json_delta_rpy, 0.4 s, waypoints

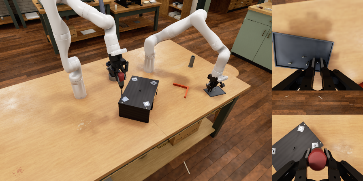R 390 -142 319, 41 1 -91, 0 -100 -1, 36. L 568 575 28, 0 0 -100, -11 -99 0, 11. Camera 1112 -519 932, -62 42 -66, 54 84 2

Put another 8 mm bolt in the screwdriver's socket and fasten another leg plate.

{"right": {"position": {"x": -0.4, "y": -0.4, "z": -3.5}, "rotation": {"roll": 0.1, "pitch": 0.2, "yaw": 0.0}, "grip": 0.30}, "left": {"position": {"x": 0.0, "y": 0.0, "z": 2.5}}}
